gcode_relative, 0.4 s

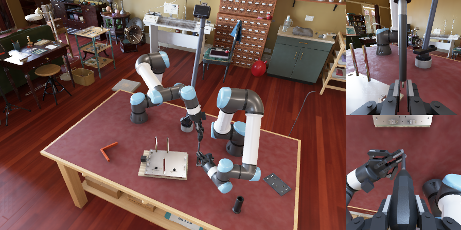R 344 211 334, -11 31 -94, -94 -34 -1, 32. L 358 230 139, -64 -76 -6, -77 64 -1, 10. Camera 1371 488 1252, -72 -33 -61, -42 91 2

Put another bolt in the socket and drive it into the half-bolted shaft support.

T1 G91 G1 X0.1 Y-1.7 Z-1.1 A0.0 B0.0 C0.0 S22.3
T2 G91 G1 X10.1 Y14.5 Z-2.6 A-0.3 B-0.7 C0.0 S10.0
